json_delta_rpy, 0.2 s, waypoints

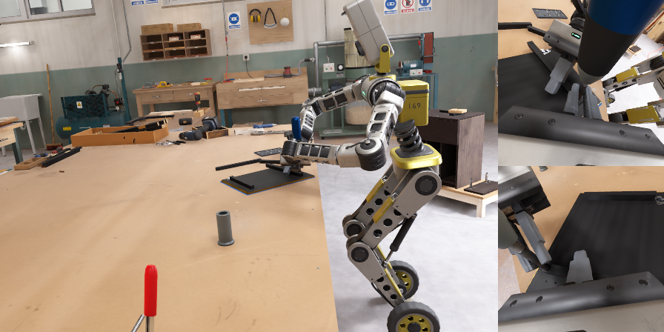R 436 131 23, 36 73 -58, 90 -44 1, 0. L 382 155 56, -9 -86 -50, -99 10 0, 10. Base. Camera 317 1846 521, 15 -95 -26, -99 -13 -8

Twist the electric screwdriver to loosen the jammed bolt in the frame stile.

{"right": {"position": {"x": -0.6, "y": -3.9, "z": -21.5}, "rotation": {"roll": -2.5, "pitch": 1.6, "yaw": -0.6}}, "left": {"position": {"x": 2.5, "y": 3.3, "z": 0.1}, "rotation": {"roll": 0.2, "pitch": -0.1, "yaw": 15.6}, "grip": 0.00}}
